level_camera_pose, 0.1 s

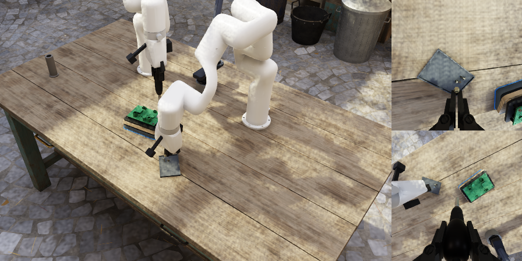R -140 792 1243, 0 100 -1, -43 1 90, 34. L -102 1038 1092, -6 97 23, -73 -20 65, 3. Camera 1878, 0 65 76, 100 0 0
R465698561500600499457501590034 L474760523494597523427480565003

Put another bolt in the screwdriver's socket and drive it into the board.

R468695559500600499457501590010 L474758527483593531446465577000
